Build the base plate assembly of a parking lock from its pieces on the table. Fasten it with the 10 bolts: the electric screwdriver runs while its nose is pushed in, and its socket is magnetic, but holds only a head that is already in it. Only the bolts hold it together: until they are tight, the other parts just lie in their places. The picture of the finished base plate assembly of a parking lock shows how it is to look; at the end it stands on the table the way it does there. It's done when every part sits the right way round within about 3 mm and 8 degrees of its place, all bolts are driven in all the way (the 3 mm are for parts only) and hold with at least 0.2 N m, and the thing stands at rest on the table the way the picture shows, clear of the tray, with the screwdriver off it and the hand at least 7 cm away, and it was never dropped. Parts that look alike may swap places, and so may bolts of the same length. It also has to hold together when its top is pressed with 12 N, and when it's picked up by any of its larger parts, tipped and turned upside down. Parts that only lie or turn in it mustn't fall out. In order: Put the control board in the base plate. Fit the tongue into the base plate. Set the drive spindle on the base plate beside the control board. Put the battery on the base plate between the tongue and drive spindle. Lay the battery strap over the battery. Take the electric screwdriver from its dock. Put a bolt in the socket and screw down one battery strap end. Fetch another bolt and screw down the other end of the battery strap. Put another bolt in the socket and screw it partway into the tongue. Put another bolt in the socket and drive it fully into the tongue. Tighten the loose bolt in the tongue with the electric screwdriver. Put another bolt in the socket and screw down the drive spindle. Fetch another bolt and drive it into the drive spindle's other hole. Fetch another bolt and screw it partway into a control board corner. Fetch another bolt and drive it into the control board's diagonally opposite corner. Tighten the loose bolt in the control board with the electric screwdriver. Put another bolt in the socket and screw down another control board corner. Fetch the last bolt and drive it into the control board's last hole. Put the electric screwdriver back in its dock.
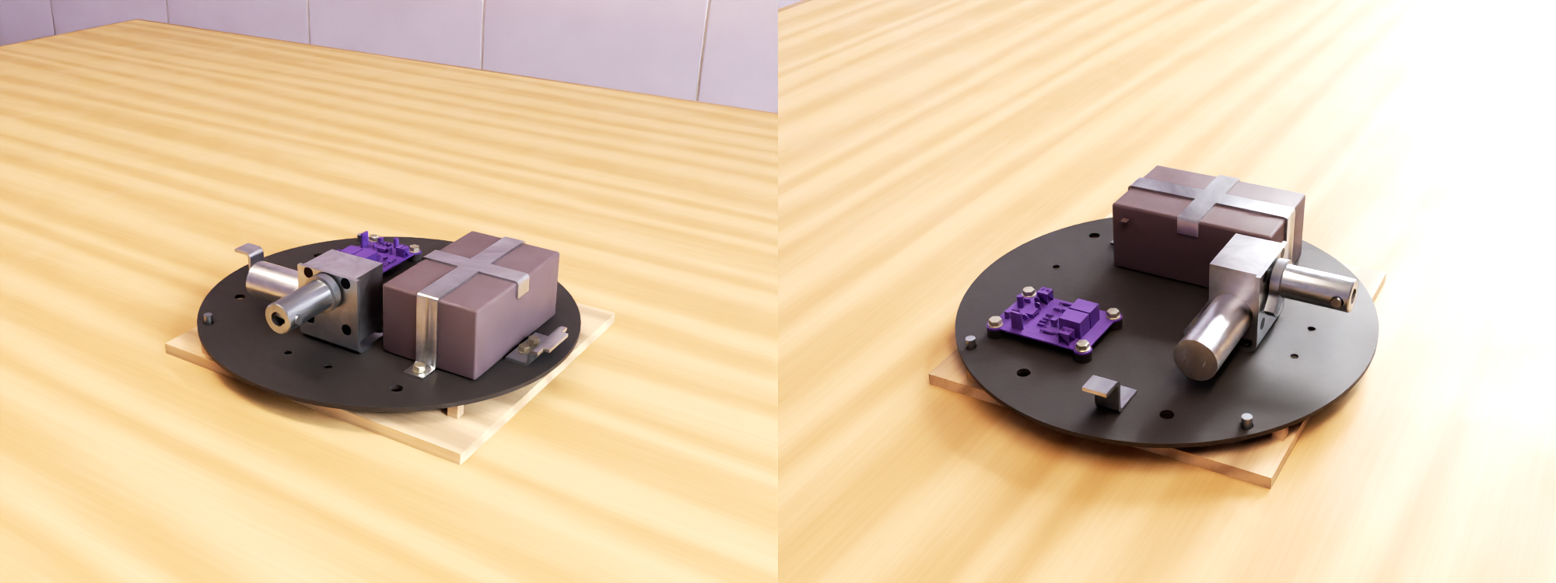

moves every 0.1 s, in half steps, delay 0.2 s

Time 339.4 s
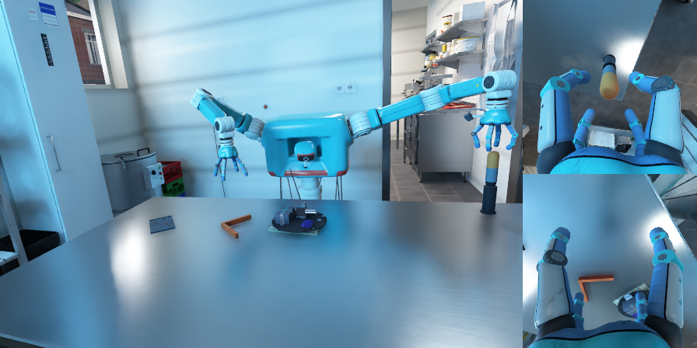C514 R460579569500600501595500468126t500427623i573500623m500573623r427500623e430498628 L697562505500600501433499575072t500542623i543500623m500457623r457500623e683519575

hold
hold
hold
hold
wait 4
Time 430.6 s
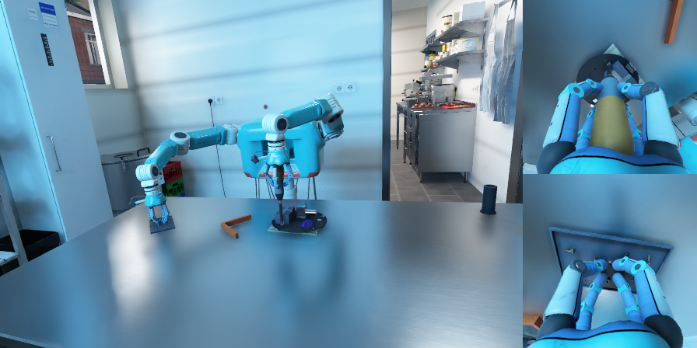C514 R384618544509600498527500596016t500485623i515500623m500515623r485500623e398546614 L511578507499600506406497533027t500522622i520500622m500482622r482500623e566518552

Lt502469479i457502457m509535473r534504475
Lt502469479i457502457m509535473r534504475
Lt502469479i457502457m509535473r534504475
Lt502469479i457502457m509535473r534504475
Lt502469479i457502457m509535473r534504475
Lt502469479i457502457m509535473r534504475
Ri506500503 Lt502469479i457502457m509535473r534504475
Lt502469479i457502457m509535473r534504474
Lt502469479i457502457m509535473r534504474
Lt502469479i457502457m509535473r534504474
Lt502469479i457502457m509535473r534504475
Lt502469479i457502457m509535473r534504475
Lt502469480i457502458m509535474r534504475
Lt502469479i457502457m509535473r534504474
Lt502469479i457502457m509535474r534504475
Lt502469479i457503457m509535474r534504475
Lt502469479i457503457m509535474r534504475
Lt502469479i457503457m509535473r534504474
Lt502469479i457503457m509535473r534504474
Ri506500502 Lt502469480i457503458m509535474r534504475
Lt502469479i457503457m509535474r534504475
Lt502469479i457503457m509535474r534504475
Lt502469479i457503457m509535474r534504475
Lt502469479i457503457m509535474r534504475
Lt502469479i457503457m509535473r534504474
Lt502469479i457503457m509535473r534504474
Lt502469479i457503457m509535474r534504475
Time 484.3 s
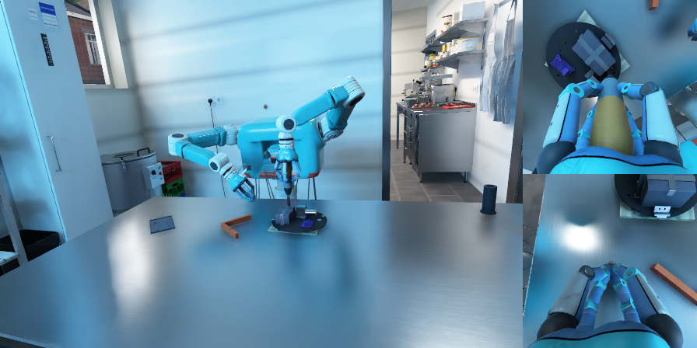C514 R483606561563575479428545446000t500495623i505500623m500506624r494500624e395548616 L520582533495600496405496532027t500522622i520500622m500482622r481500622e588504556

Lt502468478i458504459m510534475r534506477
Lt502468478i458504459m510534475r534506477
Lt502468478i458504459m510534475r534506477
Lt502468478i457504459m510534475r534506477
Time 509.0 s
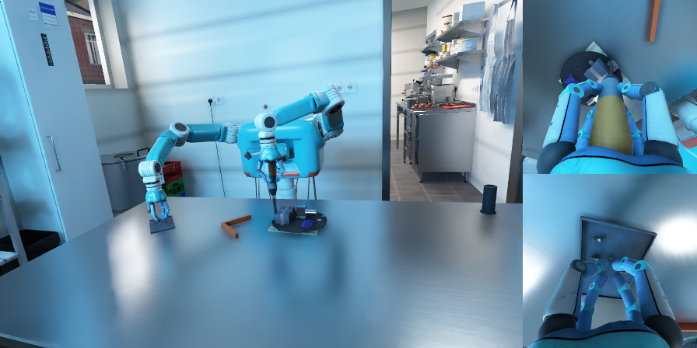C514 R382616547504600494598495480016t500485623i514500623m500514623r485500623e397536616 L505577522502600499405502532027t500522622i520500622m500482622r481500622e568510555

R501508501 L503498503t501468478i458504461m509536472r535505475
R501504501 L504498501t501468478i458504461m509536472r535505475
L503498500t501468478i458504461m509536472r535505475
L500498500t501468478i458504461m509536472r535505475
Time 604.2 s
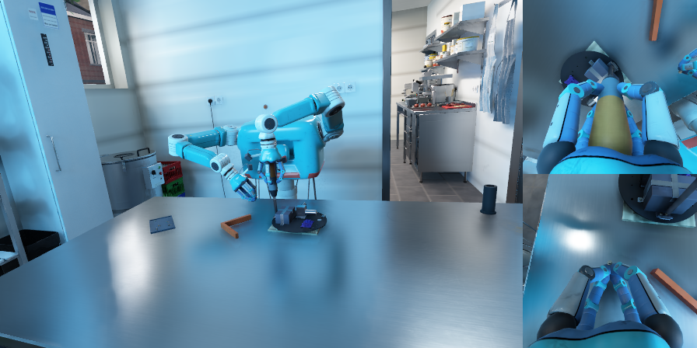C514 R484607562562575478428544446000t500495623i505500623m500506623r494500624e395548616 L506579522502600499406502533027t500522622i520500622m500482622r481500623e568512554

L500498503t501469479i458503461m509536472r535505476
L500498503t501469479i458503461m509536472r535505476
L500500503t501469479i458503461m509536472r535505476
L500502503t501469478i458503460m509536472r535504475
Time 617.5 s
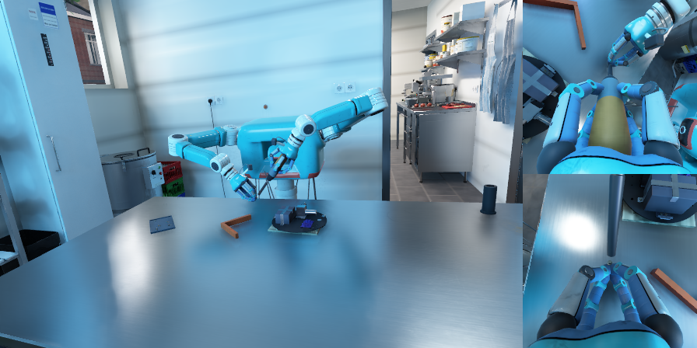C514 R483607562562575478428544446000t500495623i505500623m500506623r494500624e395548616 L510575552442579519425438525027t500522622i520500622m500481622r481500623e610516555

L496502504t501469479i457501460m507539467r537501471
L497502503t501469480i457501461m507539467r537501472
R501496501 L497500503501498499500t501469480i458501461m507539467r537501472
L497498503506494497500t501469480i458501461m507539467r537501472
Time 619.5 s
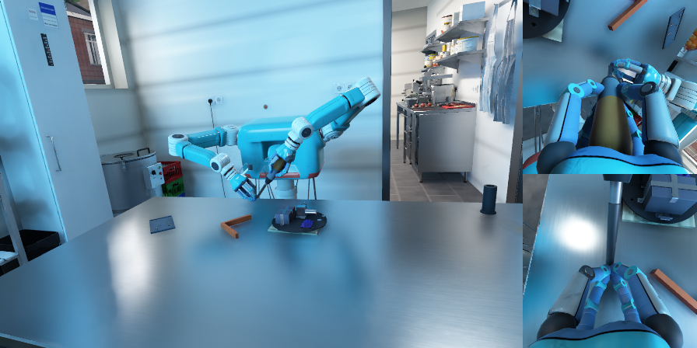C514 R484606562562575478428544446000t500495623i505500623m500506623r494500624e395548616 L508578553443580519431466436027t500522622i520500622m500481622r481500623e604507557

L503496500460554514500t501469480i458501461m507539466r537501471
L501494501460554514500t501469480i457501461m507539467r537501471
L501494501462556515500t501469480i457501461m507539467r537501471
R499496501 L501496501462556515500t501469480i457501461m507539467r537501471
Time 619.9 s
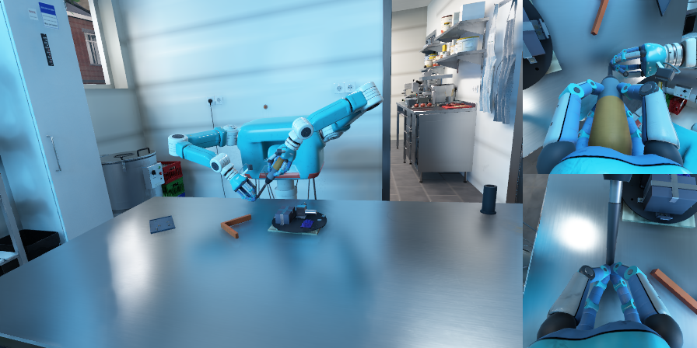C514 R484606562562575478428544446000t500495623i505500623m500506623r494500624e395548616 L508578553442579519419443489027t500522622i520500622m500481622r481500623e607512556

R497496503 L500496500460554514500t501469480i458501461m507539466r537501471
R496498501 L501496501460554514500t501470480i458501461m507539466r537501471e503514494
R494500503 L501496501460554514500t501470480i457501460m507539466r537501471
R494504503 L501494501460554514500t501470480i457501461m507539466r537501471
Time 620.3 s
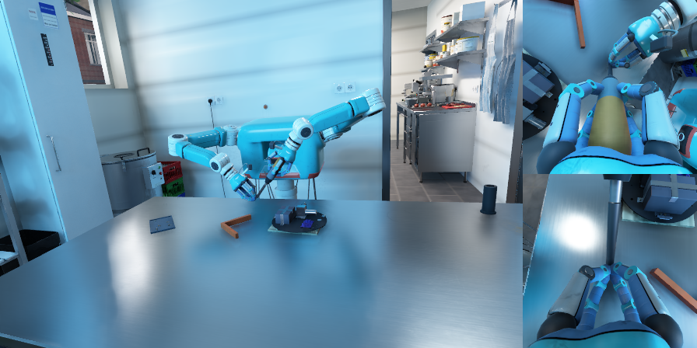C514 R483606562562575478428544446000t500495623i505500623m500506623r494500624e395548617 L508578553442579520428439533027t500522622i520500622m500481622r481500623e608517554

R493508504 L501494501463554514500t501470480m507539466r537501471
R489508506 L501494501465550512500t501470480i458501461m507539466r537501471
R487510507 L501496501470540510500t501470480m507539466r537501471
R480510508 L501496501486522506500t501470480m507539466r537501471
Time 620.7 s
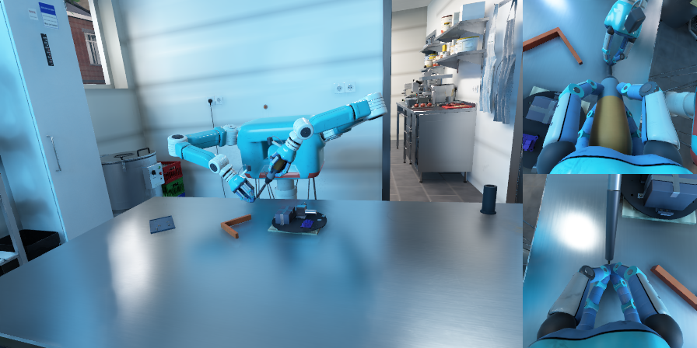C514 R481608562562575478428544446000t500496623i505500623m500506624r494500624e394549618 L508578552442579520455449573027t500522622i520500622m500482622r481500623e610521553

R476506510 Lt501470480i457501460m507539466r537501471
R473500512 L500496503500500500500t501470480m507539466r537501471
R476498512 Lt501470480m507539466
R486496508 Lt501470480i458500461m507539466
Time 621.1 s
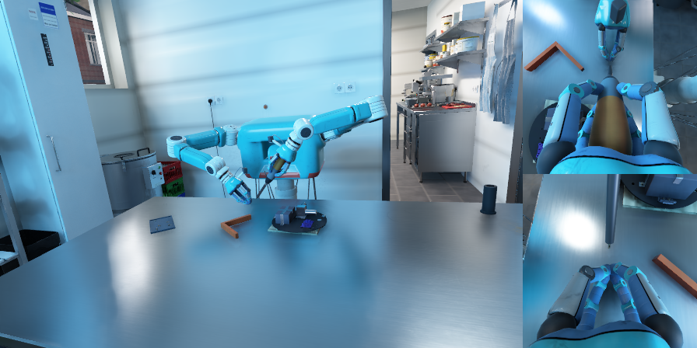C514 R475610564562575478428544446000t500496623i505500623m500506624r494500624e391550622 L508578552442579521464453580027t500522622i520500622m500482622r481500623e610523552

Lt501470480m507539466
R501498501 Lt501470481m507539466
Lt501470480i457500460m507539465
Lt501470480m507539465
Lt501470481i457500461m507539466
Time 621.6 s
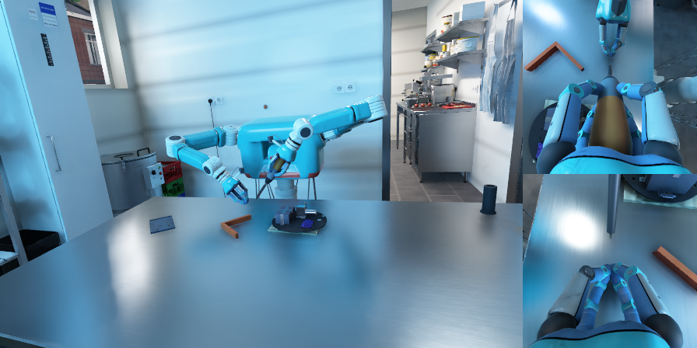C514 R474610565562575478428544446000t500496623i505500623m500506624r494500624e390550623 L508578552442579521464453580027t500522622i520500622m500482622r481500623e610523552

Lt501470480m507539466
Lt501470480m507539466r537500470
Lt501470480m507540465
Lt501470480m507540465
Lt501470480m507540465
Lt501470480m507540465
Lt501470480m507540465
Lt501470480m507540465
Lt501470480m507540465
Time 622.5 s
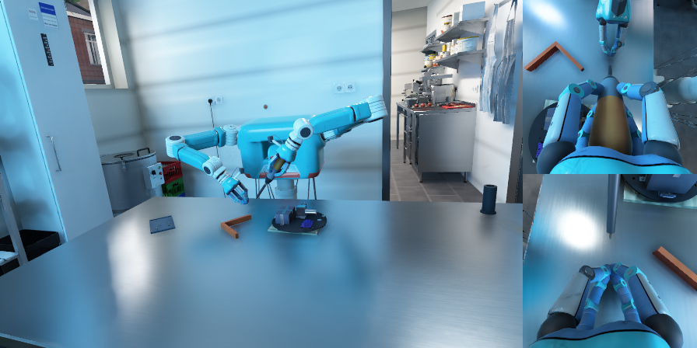C514 R474610565562575478428544446000t500496623i505500623m500506624r494500624e390550623 L508578552442579521464453580027t500522622i520500622m500482622r481500622e610523552

Lt501470480m507540465
Lt501470480m507540465
Lt501470480m507540465
Lt501470481m507540466
Lt501470481m507540466
Lt501470481m507540465
Lt501470481m507540465
Lt501470481m507540465
Lt501470481m507540465
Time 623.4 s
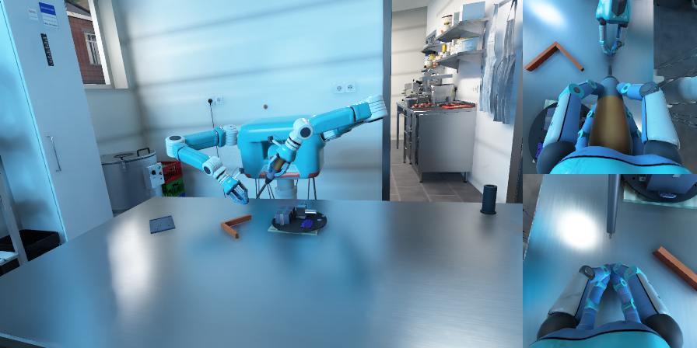C514 R474610565562575478428544446000t500496623i505500623m500506624r494500624e390550623 L508578552442579521464453580027t500522622i520500622m500482622r481500623e610523552

Lt501470481m507540465r538500470
Lt501470481m507540465
Lt501470481m507540465
Lt501470481m507540465
Lt501470481m507540465
R499496501i481500487r522500485 L503494500t501470481m507540465
R489490503501504499500t500507494i488500491m500485490r515500489 L510484496499498499500t501470481m507540465
R476486504507512499500t500498498i500500497m500498496r502500495 L517472489500494494500t501470481m507540465
R459488495521530496500t500491500i509500500m500507499r493500499 L523460472500486486500t501470481m507540465
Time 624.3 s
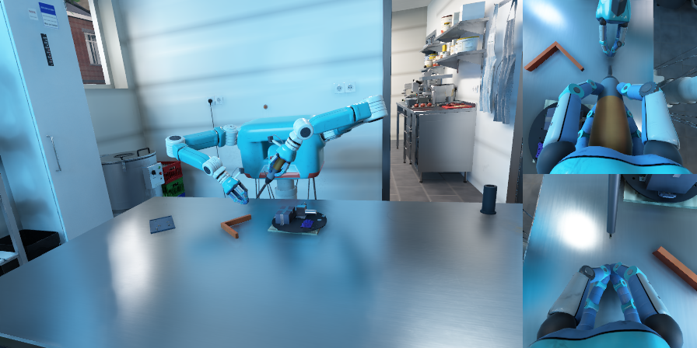C514 R474610565562575478428544446000t500495623i505500623m500506624r494500624e389550624 L508577552442579521464453580027t500522622i520500622m500482622r481500623e610522553

R448492484534550492500t500491501i509500501m500508500r492500500 L530456454502476476500t501470481m507540465
R439494475541564491500 L535456441503466466500t501470481m507540465e481452515
R437496475544570491500e496470510 L537458435502462462500t501470481m507540465
R432496474547574491500 L539468428502460459500t501470481m507540465
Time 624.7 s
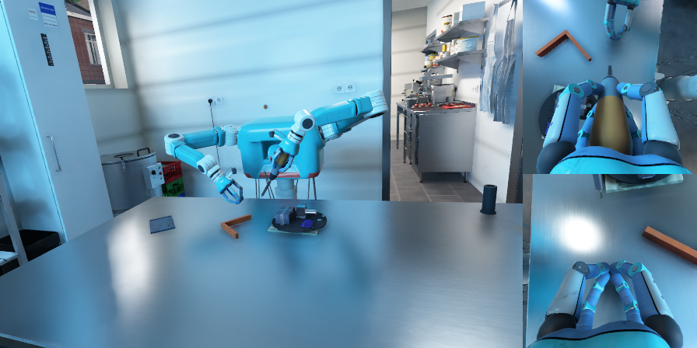C514 R463608561558577475419556485013t500486623i513500623m500513623r487500623e387547628 L516569542454588513442460571027t500522622i520500622m500482622r481500623e609515555

R432496474545574489500 L540482424503458458500t501470481m507540465
R434498472544574488500 L542494420502458456500t501470481m507540465
R435492471543576489500 L539494425500460458500t501470481m506540465
R437492472541576488500 L533510448502470467500t501470481m506540465
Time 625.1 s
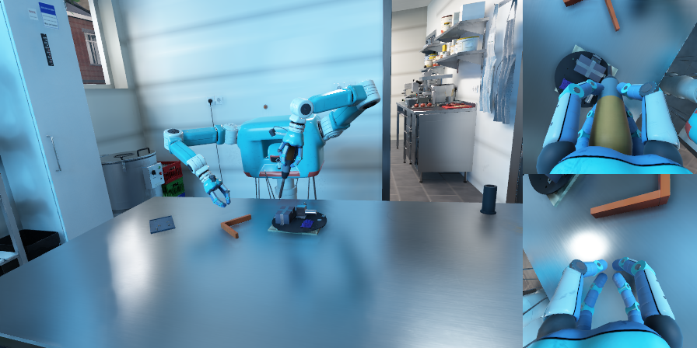C514 R449608555551582473430558541016t500485623i514500623m500515623r485500623e387541629 L524566527478597506417478551027t500522622i520500622m500482622r481500623e599508555

R435494471538578488500 L524530468502480479500t501470481m506540465
R434494470537578486500e509480492 L513540485500490489500t501470481m506540465
R434492470534580486500 L504536501t501470481m506540465e496516496
R434492472533580488500e510482487 L503526509t501470481m506540465r538500469
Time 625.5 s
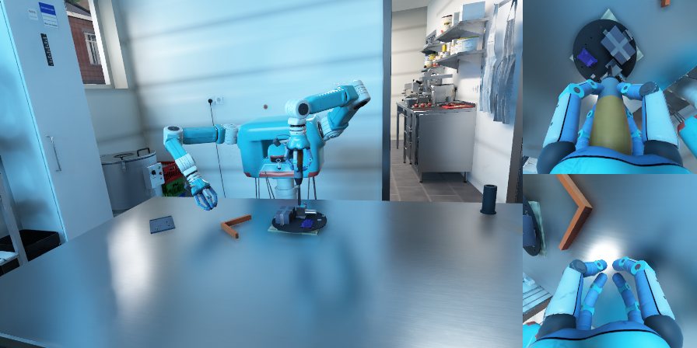C514 R435608548542586471474542587016t500485623i514500623m500515623r485500623e388537628 L531570517498600505406497533027t500522622i520500622m500482622r481500623e592509553

R435496477531580486500 L504520507t501470481m506540465e504514499
R435490471527582488500e514482483 L500502503t501470481m506540465
R432502477528582486500 Lt501470481i458500462m506540465
R434488470523582486500 L500490500t501470481i457500461m506540465
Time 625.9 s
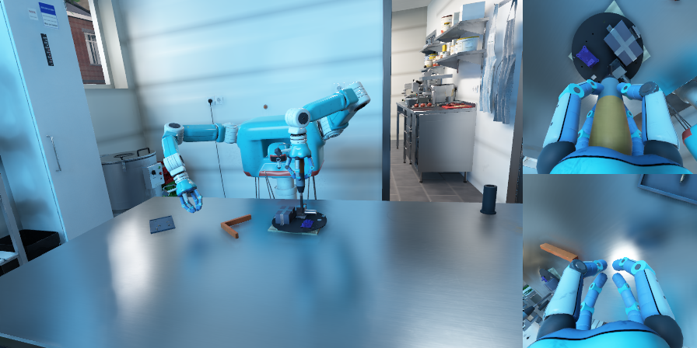C514 R417608541532590470542515590016t500485623i514500623m500515623r485500623e390535625 L531578518499600505406497533027t500522622i520500622m500482622r481500622e593512553

R435496477521584485500 Lt501470481m506540464
R434496475520584483500 Lt501470481m506540465
R432498474519584485500 Lt501470481m506540464
R434496472517584486500 Lt501470481m506540464
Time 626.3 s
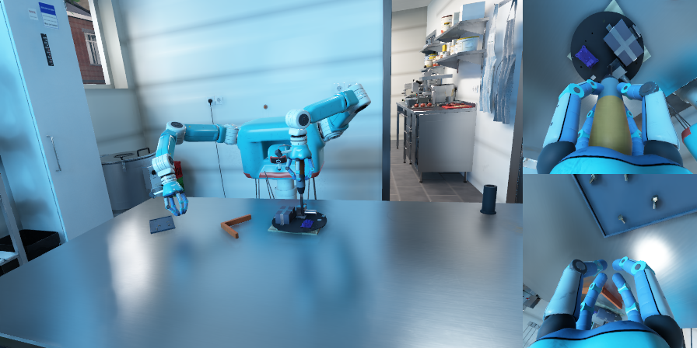C514 R404607535524592468584497555016t500485623i514500623m500515623r485500623e393534621 L531577517499600504406497533027t500522622i520500622m500482622r481500622e593511553

R438496474517582486500 Lt501470481m506540464
R448504478514568489500 Lt501470481m506540464
R461514485511550492500 Lt501470481m506540464
R477520494506530494500 Lt501470481m506540464
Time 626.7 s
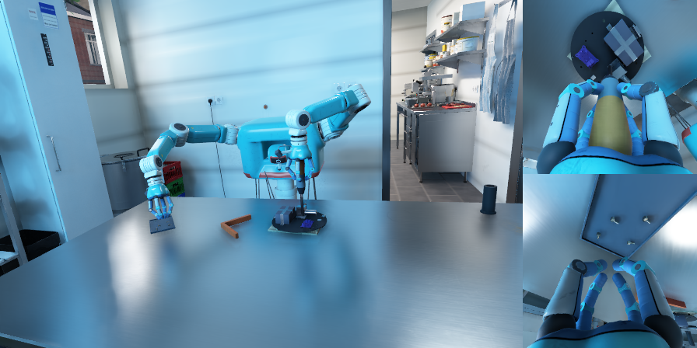C514 R389607529515594469598483495016t500485623i514500623m500515623r485500623e399538613 L531577517499600504406497533027t500522622i520500622m500482622r481500622e593511553

R494520500501512499500 Lt501470481m506540464
R500514503 L500494503t501470481m506540464
Lt501470481m506540464
Lt501470481m506540464
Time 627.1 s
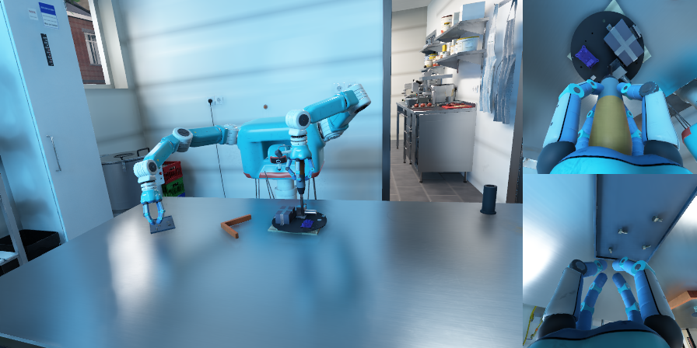C514 R385612528512595471595480475016t500485623i514500623m500515623r485500623e401542610 L531577517499600504406497533027t500522622i520500622m500482622r481500622e593512553

Lt501470481m506540464
Lt501470481m506540464r538499469
Lt501470481m506540464r538499469
Lt501470481m506540464r538499469
Lt501470481m506540464r538499469
Lt501470481m506540464r538499469
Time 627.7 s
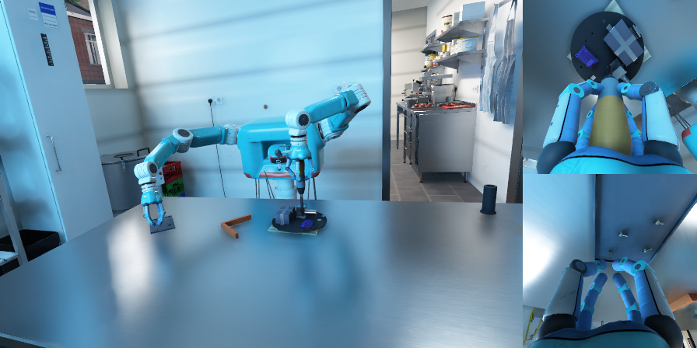C514 R385612528512595470595481476016t500485623i514500623m500515623r485500623e401542610 L531577517499600504406497533027t500522622i520500622m500482622r481500622e593512553

Lt501471481m506540464r538499469
Lt501471481m506540464r538499469
Lt501471481m506540464r538499469
Lt501471481m506540464r538499469
Lt501471481m506540464
Lt501471481m506540464
Lt501471481m506540464
Lt501471481m506540464
Lt501471482i458499462m506540464r538499469
Lt501471482i458499462m506540464r538499469
Lt501471481i457499461m506540464
Lt501471481i457499461m506540464r538499469
Lt501471481i457499461m506540464r538499468
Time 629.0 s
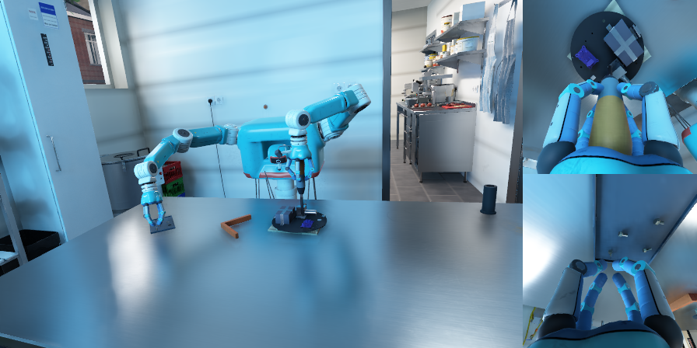C514 R385612528512595470595481476016t500485623i514500623m500515623r485500623e401542610 L531577517499600504406497533027t500522622i520500622m500482622r481500622e593512553

Lt501471482i458499462m506540464r538499469
Lt501471482i458499462m506540464r538499469
Lt501471481i457499461m506540464r538499468
R501498501 Lt501471482i457499461m506540464r538499469
R500506503499494501500 L503498503t501471482m506540464r538499469
R500512503499492501500 L504498504t501471482i458499462m506540464r538499469
R501514501 L504498504t501471482i458499462m506540464r538499469
R501512501 L503498503t501471481i457499461m506540464r538499468
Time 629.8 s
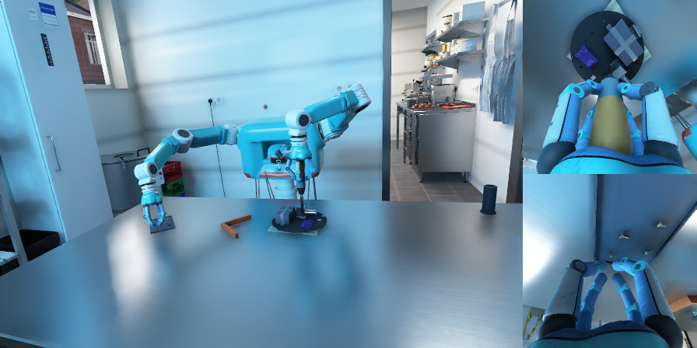C514 R385614528512595470596481479016t500485623i514500623m500515623r485500623e401544610 L532577518499600504406497533027t500522622i520500622m500482622r481500622e593512553

R501510501 L501498501t501471482i457499461m506540464r538499469
R500508503 L501498501t501471482i457499462m506540464r538499469
R500508503 L500498503t501471482i458499462m506540464r538499469
R500504503 L500498503t501471482i458499462m506540464r538499469
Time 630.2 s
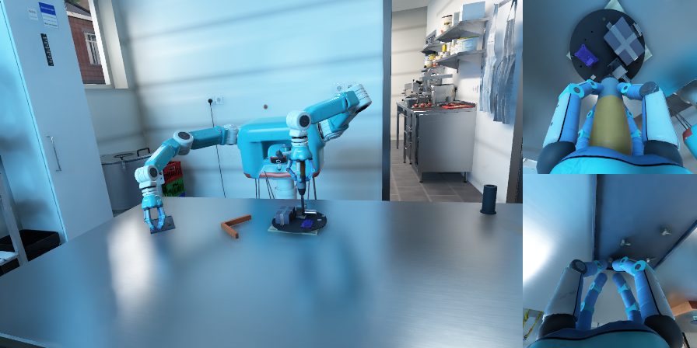C514 R385617528512595470596481479016t500486623i514500623m500515623r485500623e402546610 L532578518499600504406497533027t500522622i520500622m500482622r481500622e594512553

R501504501 L499498501t501471481i457499461m506540463r538499468
L499500501t501471482i457499461m506540464r538499469
Rt500499501i502500501 L500500503t501471482i458499462m506540464r538499469
L501502501t501471482i458499463m506540464r538499469
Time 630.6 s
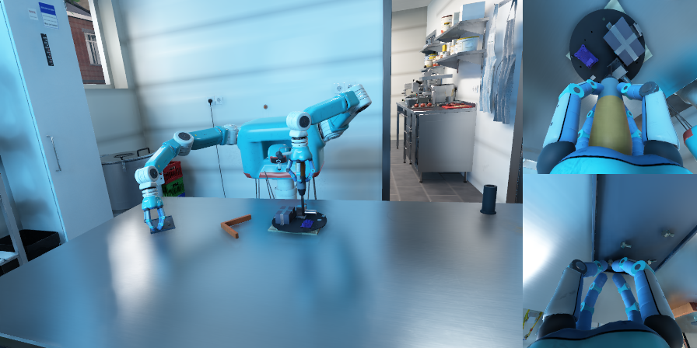C514 R385617528512595470596481479015t500486623i513500622m500515623r485500623e402546610 L532578518498600504406497533027t500522622i520500622m500482622r481500622e593512553

Lt501471481i458499462m506540464r538499468
Rt500498501i503500501 Lt501471482i458499462m506540464r538499469
Lt501471482i458499462m506540464r538499469
Lt501471482i458499462m506540464r538499469
Rt500497501i503500502 Lt501471482i458499462m506540464r538499469
Ri504500502 Lt501471482i458499462m506540464r538499469
L501498501t501471482i458499462m506540464r538499469
L501494501t501471482i458499462m506540464r538499469
Rt500497502 L501492501t501471482i458499462m506540464r538499469
Ri505500502 L500488500t501471482i458499462m506540464r538499469
L499486501t501471482i457499462m506540464r538499469
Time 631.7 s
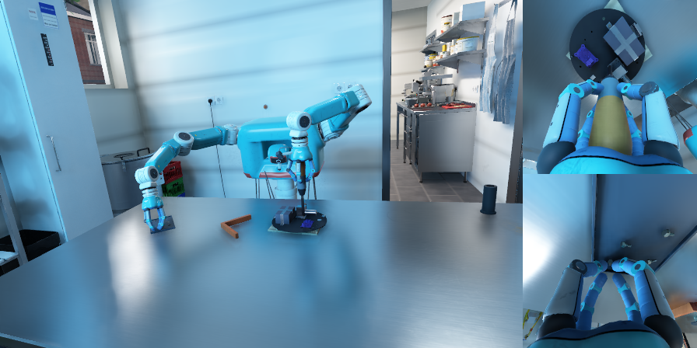C514 R385617527512595470596481479015t500486623i514500623m500515623r485500623e402546610 L532578518499600504406497533027t500522622i520500622m500482622r481500622e594512553

R501504504t500496502 Lt501471482i457499462m506540464r538499469
Ri505500502 Lt501471482i458499462m506540464r538499469
Lt501471482i458499462m506540464r538499469
Lt501471482i458499462m506540464r538499469
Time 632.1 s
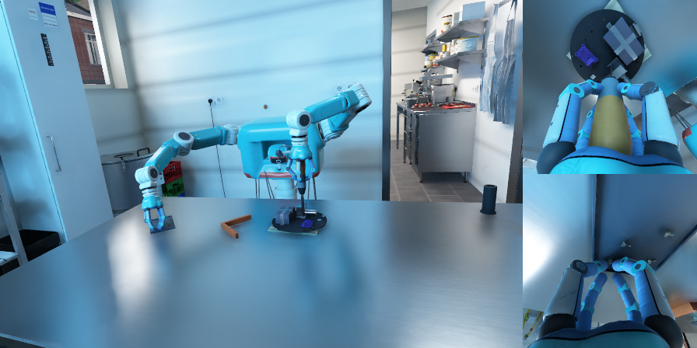C514 R385617527512595470596481479016t500486623i514500623m500515623r485500623e402546610 L532577518499600504406497533027t500522622i520500622m500482622r481500622e594512553

Lt501471482i457499462m506540464r538499469
Rt500496501 Lt501471482i457499462m506540464r538499469
Lt501471482i458499462m506540464r538499469
Lt501471482i458499462m506540464r538499469
Ri505500503 Lt501471482i458499462m506540464r538499469
Lt501471482i457499462m506540464r538499469
Lt501471482i457499462m506540464r538499469
Lt501471482i458499462m506540464r538499469
Ri506500502 Lt501471482i458499462m506540464r538499469
Lt501471482i458499462m506540464r538499469
Lt501471482i457499462m506540464r538498469
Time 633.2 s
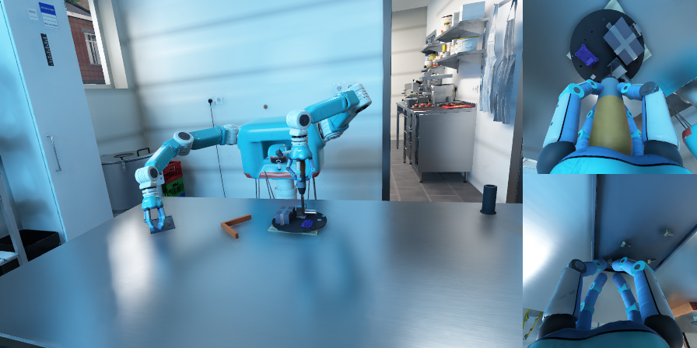C514 R385617527512595470596481479017t500485623i515500623m500515623r485500623e402546610 L532577518499600504406497533027t500522622i520500622m500482622r481500622e594512553

Lt501471482i457499462m506540464r538498469
Rt500498501i506500502 Lt501471482i458499462m506540464r538498469
Lt501471482i458499462m506540464r538498468
Ri507500502 Lt501471482i458499462m506540464r538498469
L499498501t501471482i457499462m506540464r538498469
L499500501t501471482i457499462m506540464r538498469
L499500501t501471482i458499462m506540464r538498469
Rt500499501 L500498503t501471482i458499462m506540464r538498468
Ri506500503 L500498503t501471482i458499462m506540464r538498468
L501498501t501471482i457499462m506540464r538498469
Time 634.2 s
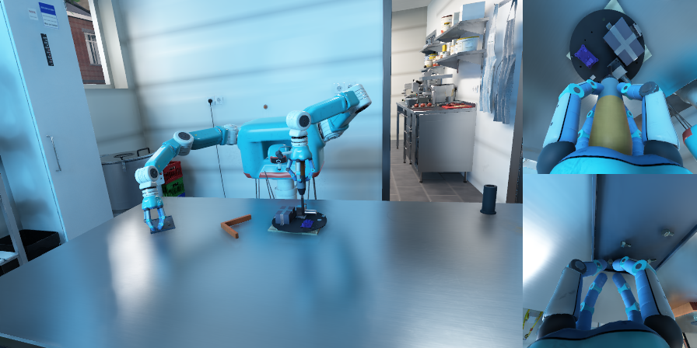C514 R385617527512595470596481479017t500485623i515500623m500515623r485500623e402546610 L532578518499600504406497533027t500522622i520500622m500482622r481500622e593512553

Rt500499501 L501500501t501471482i457499462m506540464r538498469
Lt501471482i458499462m506540464r538498468
L499500501t501471481i458499462m506540463r538498468
Lt501471482i458499462m506540464r538498468
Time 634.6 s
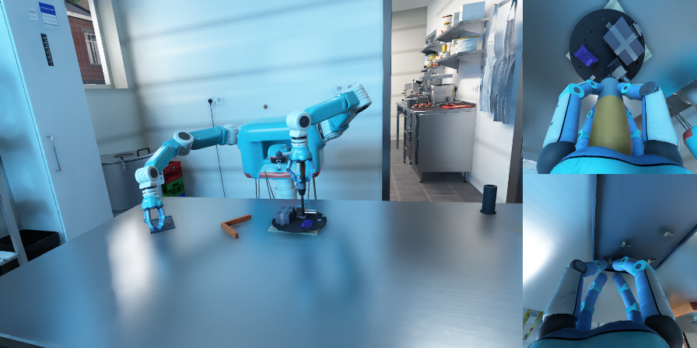C514 R385617528512595470596481479016t500485624i515500623m500515623r485500623e402546610 L532578518498600504406497533027t500522622i520500622m500482622r481500622e594512553

Ri505500502 Lt501471482i458499463m506540464r538498469
L501500501t501471482i458499463m506540464r538498469
Lt501471482i458499462m506540464r538498468
Lt501471482i458499462m506540464r538498468
Lt501471482i458498463m506540464r538498469
Rt500499500 L501498501t501471482i458498463m506540464r538498469
L501494501t501471482i458498463m506540464r538498469
L500490500t501471482i458498462m506540464r538498468
L499486501t501471482i457498462m506540464r538498468
Rt500499500 L499486501t501471482i457498462m506540464r538498468
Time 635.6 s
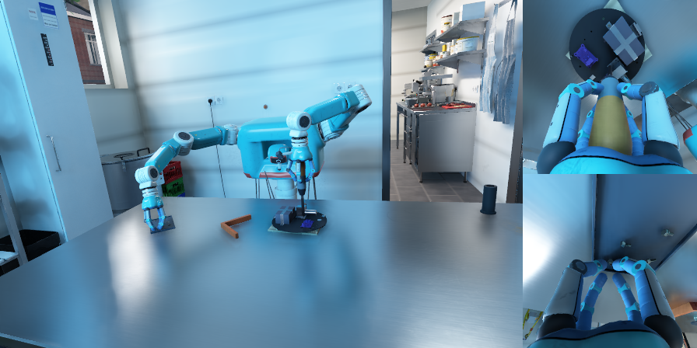C514 R385617528512595470596481479017t500485623i515500623m500515623r485500623e402546610 L532578518499600504406497533027t500522622i520500622m500482622r481500622e594512553

Rt500500499 Lt501471482i458498462m506540464r538498468
Rt500501500 Lt501471482i458498462m506540464r538498468
Rt500501500 Lt501471482i458498462m506540464r538498468
Lt501471482i458498462m506540464r538498468
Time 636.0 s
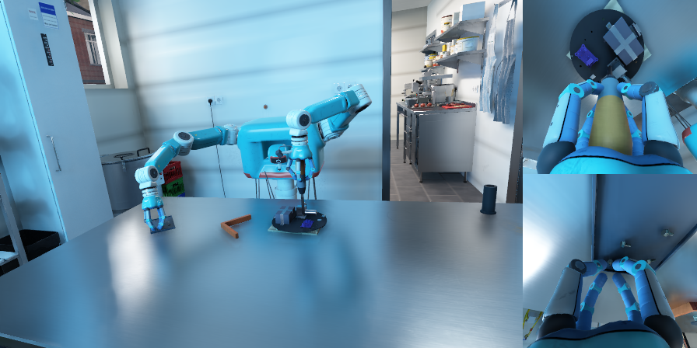C514 R385617528512595470596481479016t500486623i515500623m500515623r485500623e402546610 L532577518499600504406497533027t500522622i520500622m500482622r481500622e594512553

Lt501471482i458498462m506540464r538498468
Lt501471482i458498462m506540464r538498468
Lt501471482i458498462m506540464r538498468
Lt501471482i458498462m506541464r538498468
Lt501471482i458498462m506541464r538498468
Lt501471482i458498462m506541464r538498468
Lt501471482i458498462m506541463r538498468
Lt501471482i458498462m506541463r538498468
Ri506500503 Lt501471482i458498462m506541464r538498468
Lt501471482i458498462m506540464r538498468
Lt501471482i458498462m506541464r538498468
Lt501471482i458498462m506541463r538498468
Lt501471482i458498462m506541463r538498468
Lt501471482i458498462m506541463r538498468
L499496501t501471482i458498462m506540464r538498468
Lt501471482i458498462m506540464r538498468
L497496500t501471482i458498462m506541464r538498468
L499498501t501471482i458498462m506541463r538498468
Lt501471482i458498462m506541463r538498468
L501498501t501471482i458498462m506541463r538498468
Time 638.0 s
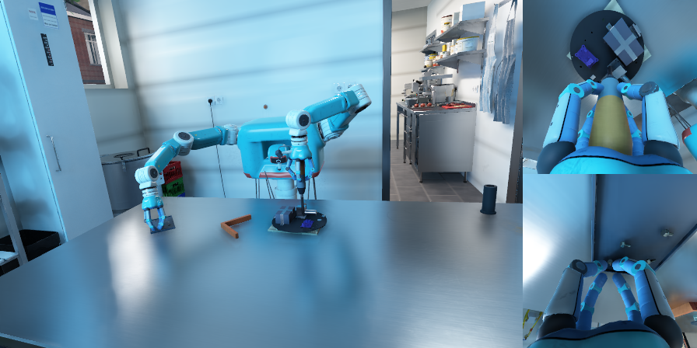C514 R385617528512595470596481479016t500486623i514500623m500515623r485500623e402546610 L532578518499600504406497533027t500522622i520500622m500482622r481500622e593512553

L500500500t501471482i458498462m506540464r538498468
Lt501471482i458498462m506540464r538498468
Ri507500503 L499498501t501471482i458498462m506541463r538498468
L499498501t501471482i458498462m506541463r538498468
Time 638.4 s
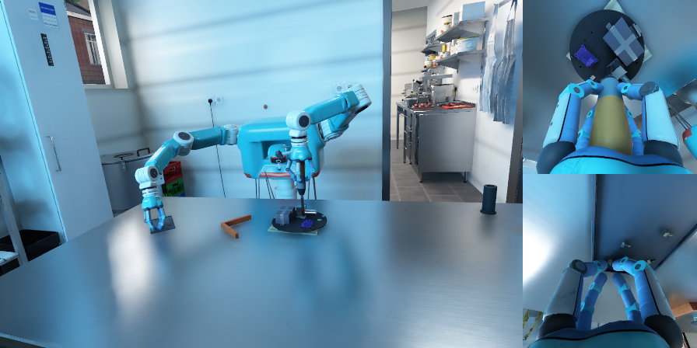C514 R385617528512595470596481479016t500486623i514500623m500515623r485500623e402546610 L532578518499600504406497533027t500522622i520500622m500482622r481500622e593512552

L499500501t501471482i458498462m506541463r538498468
Lt501471482i458498462m506540464r538498468
L501498501t501471482i458498462m506540464r538498468
Lt501471482i458498462m506541463r538498468
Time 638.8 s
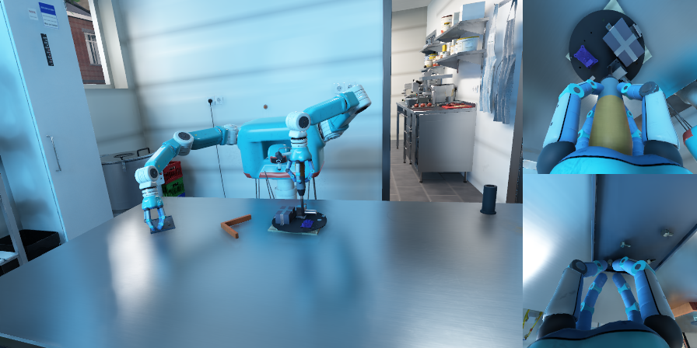C514 R385617528512595470596481479016t500486623i514500623m500515623r485500623e402546610 L531579518499600504406497533027t500522622i520500622m500482622r481500622e593513552

Lt501471482i458498462m506541463r538498468
Lt501471482i458498462m506541463r538498468
Lt501471482i458498462m506540464r538498468
Lt501471482i458498462m506540464r538498468
Lt501471482i458498462m506541463r538498468
Lt501471482i458498462m506541463r538498468
Lt501471482i458498462m506541463r538498468
Lt501471482i458498462m506540464r538498468
Lt501471482i458498462m506540464r538498468
Ri508500503 Lt501471482i458498462m506541463r538498468
Lt501471482i458498462m506541463r538498468
Lt501471482i458498462m506541463r538498468
Lt501471482i458498462m506540464r538498468
Lt501471482i458498462m506540464r538498468
Lt501471482i458498462m506541464r538498468
L499496501t501471482i458498462m506541463r538498468
L499498501t501471482i458498462m506541463r538498468
L499500501t501471482i458498462m506541464r538498468
L500500503t501471482i458498462m506540464r538498468
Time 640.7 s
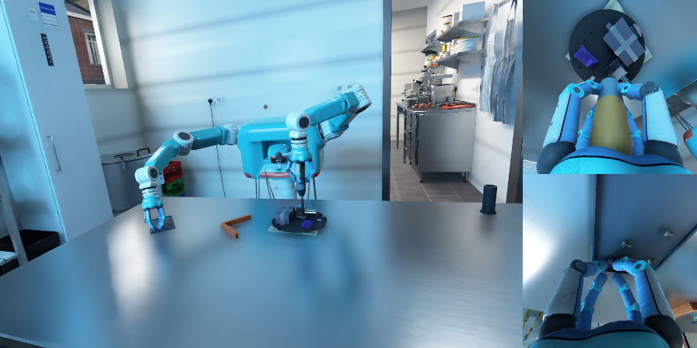C514 R385617528512595470596481479016t500486623i515500623m500515623r485500623e402546610 L531579518499600504406497533027t500522622i520500622m500482622r481500622e593513552

Lt501471482i457498462m506540464r538498468
Lt501471482i458498462m506541464r538498468
Lt501471482i458498463m506541464r538498468
Lt501471482i458498463m506541464r538498468
